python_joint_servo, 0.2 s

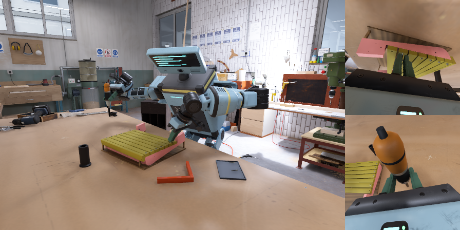R joints 89 76 -27 137 -117 78 47, 514 -328 987, 81 10 -57, 12 -99 0, 35. L joints 133 53 -97 98 -62 67 128, 551 196 848, 0 -51 -86, 100 -2 2, 6. Torso joints 269. Base. Camera 1240 719 1153, -78 -59 -22, -60 80 0
right.servo_j([1.552, 1.320, -0.464, 2.385, -2.037, 1.357, 0.827])
right.gripper.move(0.035)
left.servo_j([2.328, 0.917, -1.696, 1.703, -1.084, 1.173, 2.238])
left.gripper.move(0.006)
torso.move(0.269)
base.move(0.000, 0.000, 0.000)

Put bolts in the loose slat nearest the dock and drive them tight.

right.servo_j([1.554, 1.320, -0.462, 2.385, -2.035, 1.359, 0.827])
right.gripper.move(0.000)
left.servo_j([2.325, 0.918, -1.697, 1.702, -1.086, 1.172, 2.235])
left.gripper.move(0.000)
